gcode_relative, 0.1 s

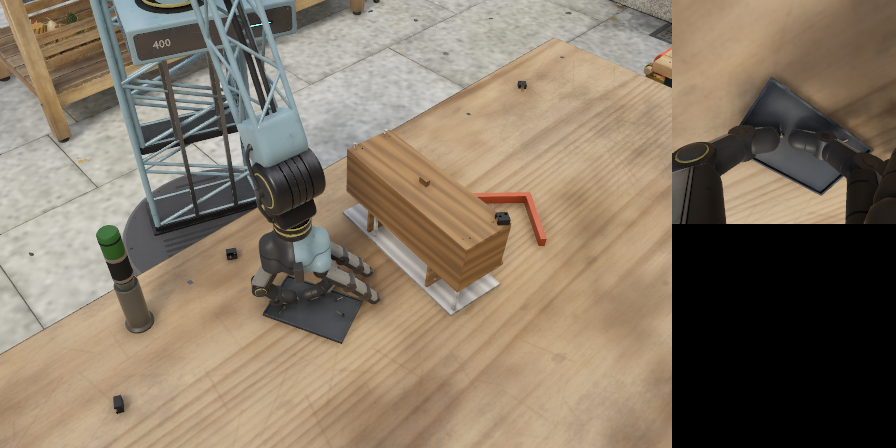R 717 25 771, -1 2 -100, 24 97 2, 8, tips 0 -17 158, 30 125 157, 0 15 160, -30 125 157. Base. Camera 1377 -184 1638, -65 28 -71, 39 92 0

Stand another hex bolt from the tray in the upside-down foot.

G91 G1 X-0.4 Y0.2 Z-1.2
